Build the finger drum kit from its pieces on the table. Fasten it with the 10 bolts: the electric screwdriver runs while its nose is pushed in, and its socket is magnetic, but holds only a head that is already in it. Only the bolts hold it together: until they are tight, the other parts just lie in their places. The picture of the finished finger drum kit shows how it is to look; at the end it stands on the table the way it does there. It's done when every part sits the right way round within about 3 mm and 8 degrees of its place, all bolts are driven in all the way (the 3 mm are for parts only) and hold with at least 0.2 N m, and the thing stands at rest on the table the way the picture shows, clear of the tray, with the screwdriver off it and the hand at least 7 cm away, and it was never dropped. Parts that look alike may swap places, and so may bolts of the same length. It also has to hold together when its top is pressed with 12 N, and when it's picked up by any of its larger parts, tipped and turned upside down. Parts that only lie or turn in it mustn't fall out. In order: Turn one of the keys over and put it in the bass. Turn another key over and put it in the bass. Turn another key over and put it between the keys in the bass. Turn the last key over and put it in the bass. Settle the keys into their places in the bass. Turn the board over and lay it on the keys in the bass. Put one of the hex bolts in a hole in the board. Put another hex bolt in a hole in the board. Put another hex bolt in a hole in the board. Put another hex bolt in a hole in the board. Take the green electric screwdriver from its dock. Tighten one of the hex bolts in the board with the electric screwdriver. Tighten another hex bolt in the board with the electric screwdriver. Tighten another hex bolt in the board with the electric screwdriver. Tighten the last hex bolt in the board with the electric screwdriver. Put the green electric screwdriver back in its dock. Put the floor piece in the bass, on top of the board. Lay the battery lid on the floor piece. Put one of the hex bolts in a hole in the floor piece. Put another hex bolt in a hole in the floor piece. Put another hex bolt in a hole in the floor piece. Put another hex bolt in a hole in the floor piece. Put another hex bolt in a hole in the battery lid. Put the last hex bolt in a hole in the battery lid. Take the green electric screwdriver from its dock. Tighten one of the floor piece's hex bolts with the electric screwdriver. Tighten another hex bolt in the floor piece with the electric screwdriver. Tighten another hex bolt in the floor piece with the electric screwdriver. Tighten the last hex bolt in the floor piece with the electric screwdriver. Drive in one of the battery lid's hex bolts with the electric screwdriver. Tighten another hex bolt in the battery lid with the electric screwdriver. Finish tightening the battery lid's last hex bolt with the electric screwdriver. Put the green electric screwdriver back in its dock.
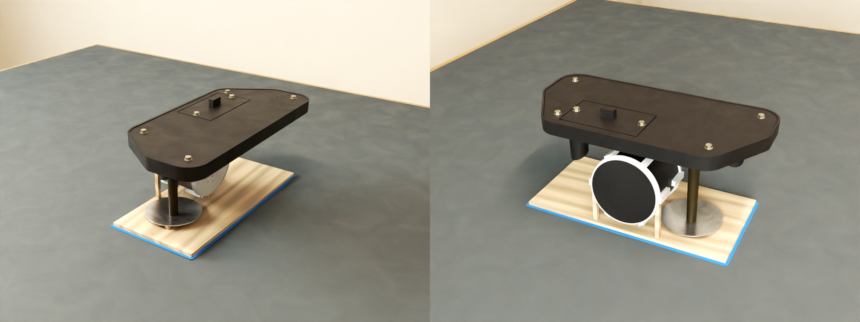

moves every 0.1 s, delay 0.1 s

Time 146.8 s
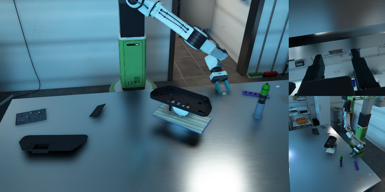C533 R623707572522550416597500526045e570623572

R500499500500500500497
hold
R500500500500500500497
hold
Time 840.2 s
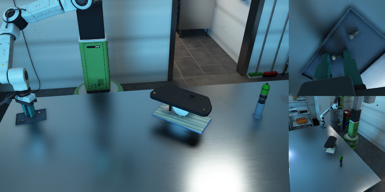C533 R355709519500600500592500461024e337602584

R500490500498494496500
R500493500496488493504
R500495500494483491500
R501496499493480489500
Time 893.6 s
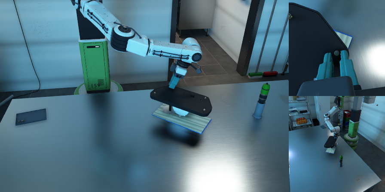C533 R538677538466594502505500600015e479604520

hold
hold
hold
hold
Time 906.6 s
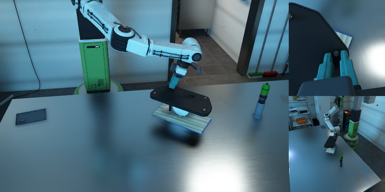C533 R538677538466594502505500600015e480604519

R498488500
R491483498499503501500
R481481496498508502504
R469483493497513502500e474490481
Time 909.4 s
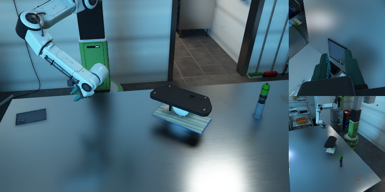C533 R409680515437570534528562427027e384586509

R452510494485521515500e478503513
R451510494484520515500
R450511495484520515500
R449512494485519516500
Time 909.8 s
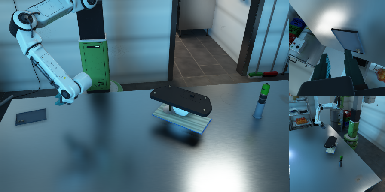C533 R388684512434564539491545411027e375587514

R448512494485518516500e479515517
R448513493485517515500
R448514494485516515500e482519519
R452513493486514514500e485520518
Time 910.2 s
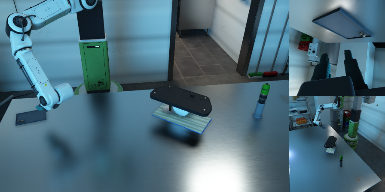C533 R366690509431557544460520411027e368594521

R456515495488512512500
R466517495491508509500e495520511
R477519496494505506500e499523510
R488518499497502503500
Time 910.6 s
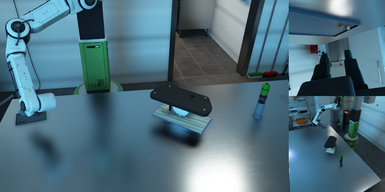C533 R352696507429554546447502416027e365603526

R496515499
R500508499
hold
R500500501
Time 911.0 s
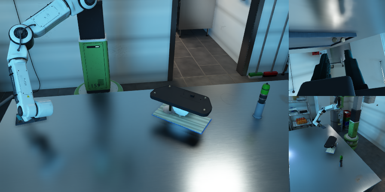C533 R350701507429553546446500416027e366606527

hold
hold
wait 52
R500500500500500500495
R499501500500501500500
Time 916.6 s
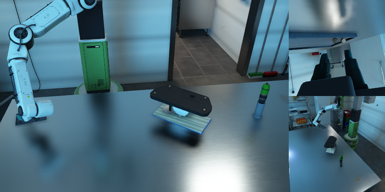C533 R350701507429553546446500416027e366606527

R499502500500501500495
R499502501
R499502501
R499502501500501500495
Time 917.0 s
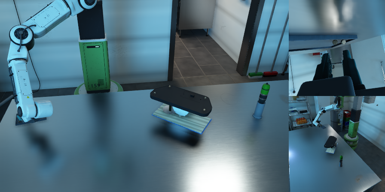C533 R349702507429553547445500416022e366607527

R499503500
R499503500500501500495
R499502501
R499502501500501500495e498505504
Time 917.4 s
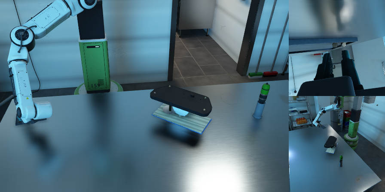C533 R349703507430553548444500417017e367608527

R499502501
R499502501e497507506
R499502500
R499502500500501500500
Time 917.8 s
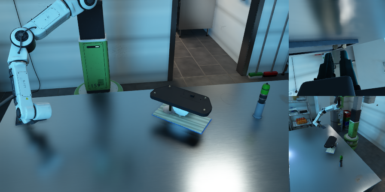C533 R349704508430553548443500418014e366611529

R499501500
hold
hold
hold
R500500500
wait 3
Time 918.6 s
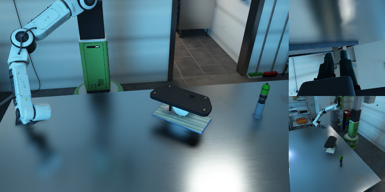C533 R348705508431553549443500418014e366611529

R500501500
R500502500
R500503500
R500503501
R500503501
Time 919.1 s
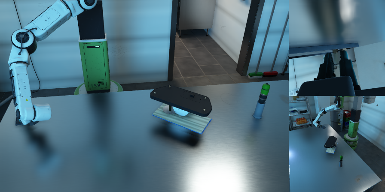C533 R348706508431553549443500418014e367612529

R500503500
R500503500
hold
hold
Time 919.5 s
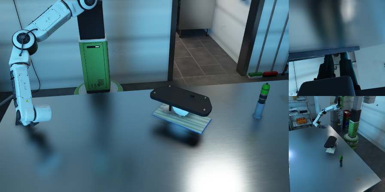C533 R348707508430553549443500418014e368613529

hold
hold
hold
R500500500500500500497
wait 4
R500500500500500500497
hold
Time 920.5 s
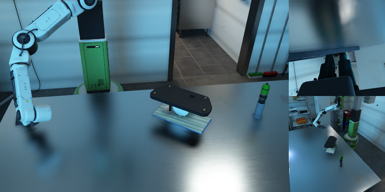C533 R348707508430553549443500418009e368613529

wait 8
R501499502
R501498503
R501498505
R501499506
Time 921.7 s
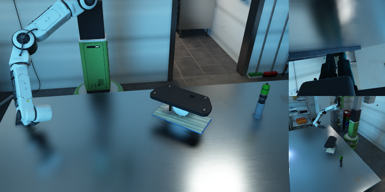C533 R349707509430553549443500418009e367613529

R501501505
R501502503
hold
R500500500
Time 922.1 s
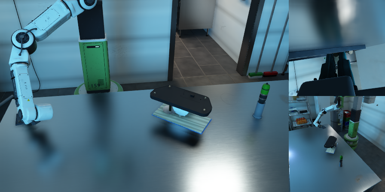C533 R349707510430553549443500418009e366613530

hold
hold
hold
R500500500500500500506
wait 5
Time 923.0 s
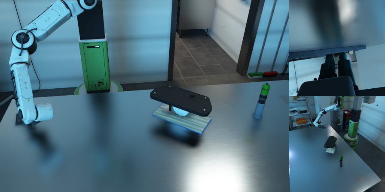C533 R349707510430553549443500418015e367613530

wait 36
R501499500499499499500
R502498499499497499500
R502499498500497500500
hold
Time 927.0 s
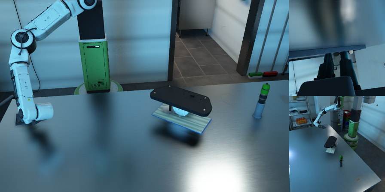C533 R350707510430554547445500417015e366612530

R501502500
R500503500
hold
hold
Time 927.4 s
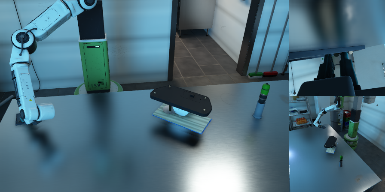C533 R350707510429553547445500416015e367613529

R500503501
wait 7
R500502501
R500501501500499499495
hold
hold
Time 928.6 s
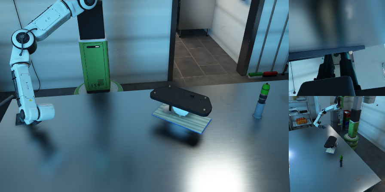C533 R350707510429553546446500416015e367612529

hold
R500501501499500500497
R500501501499500500497
hold
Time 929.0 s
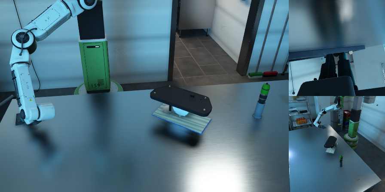C533 R350707510429553546446499416009e366612529

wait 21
R500497500
R501491500
R507484498500500499500
R516481495501500498500
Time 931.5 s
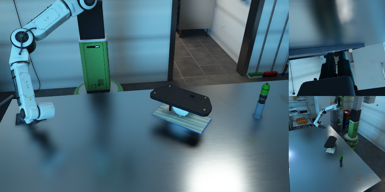C533 R350705510429553546446500416008e365610529

R530483490501500496500
R542487487501499494500
R549488485501499493500e514500488
R552487484501499493500
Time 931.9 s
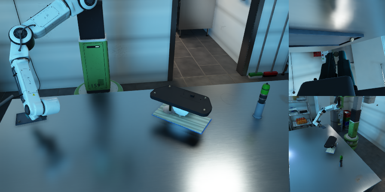C533 R364698505432557546447504415008e368607525

R553487485501499493500
R553488485501498492500
R553488485501498491500
R553487485501498491500
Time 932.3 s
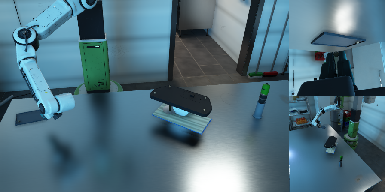C533 R387693499438564545450511414008e376606519

R554487486501498491500e524491481
R554488486500497490500
R554489487500497490500e527488482
R555489488500497489500
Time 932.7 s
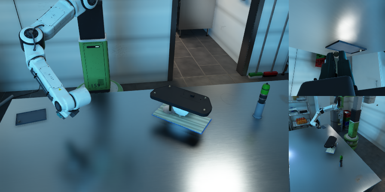C533 R410688493446572543455519413008e387603511

R555489488500497489500
R555489489500497488500
R555489490500496488500
R555489492499496488500
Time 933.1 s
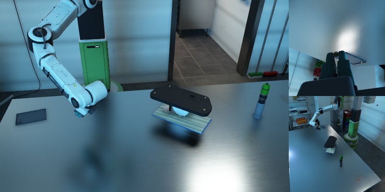C533 R433683488456580541463526411008e399601506

R556489494499495488500
R556489495499495487500
R557489496498495487500
R557489498498495487500
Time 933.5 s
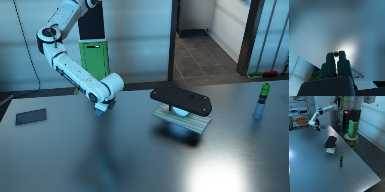C533 R460678485470588537476530408008e409601503

R558490500498495487500
R557491501498494487500
R557491503497494487500
R557491505496494486500
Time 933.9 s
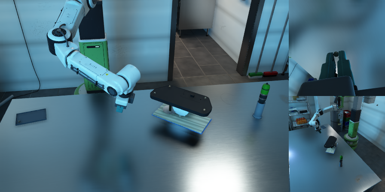C533 R485674485484593532490531405008e421601501

R558491507496494486500
R558491509496494487500
R558492511496494487500
R557493512495494487500e526505503
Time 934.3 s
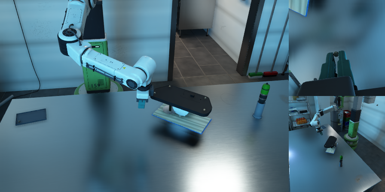C533 R509670489500597526504526403008e432601502

R555493514495494488500
R554494516495494488500
R554494517494494489500e528504506
R555493519494494489500
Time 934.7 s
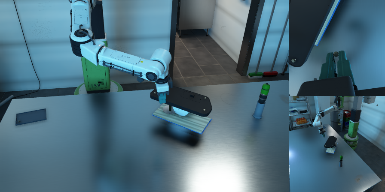C533 R533668495514597519517517403008e444602504

R555494521495495490500
R553496520495495490500
R551498520495496491500
R548499520495496492500
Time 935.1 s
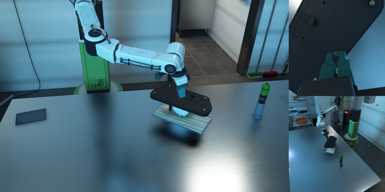C533 R555666504526596514526507404008e458603508

R540502517495497494500
R531506512496498495500
R519510507
R509512503
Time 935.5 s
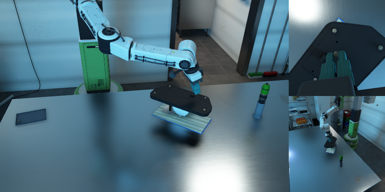C533 R568668510532594510529501404008e468604513

R503509501
R500504501
hold
hold
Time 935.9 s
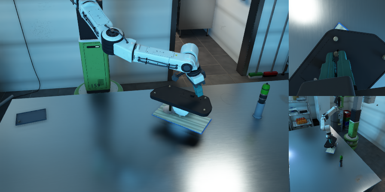C533 R570671510532594510529500404008e469605513

hold
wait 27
R500501500
R501506499
R501510499
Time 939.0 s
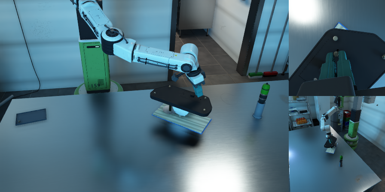C533 R570672510532594510529500404008e469605514

R501510500
R500507500
hold
hold
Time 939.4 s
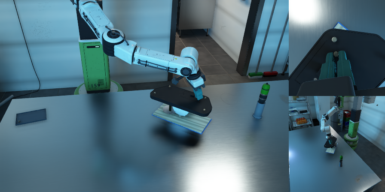C533 R570675510532594510529500404008e470607515

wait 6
R500501500
hold
R500502501
hold
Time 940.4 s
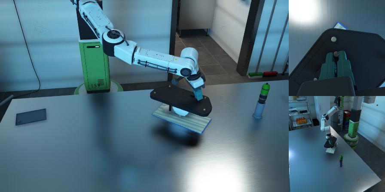C533 R570675510532594510529500404008e470607515

R500501500
hold
hold
hold
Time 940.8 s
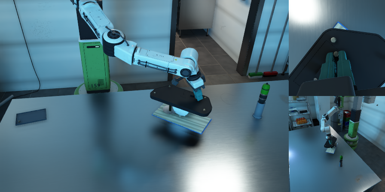C533 R570676510532594510529500404008e470607515

hold
hold
hold
R500500501
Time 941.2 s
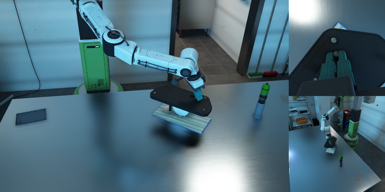C533 R570676510532594510529500404008e470607515

hold
R500501501
R500502501
hold
hold
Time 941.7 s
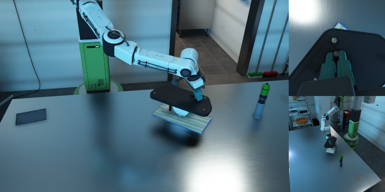C533 R570677510532594510529500404008e470608515

hold
hold
hold
hold
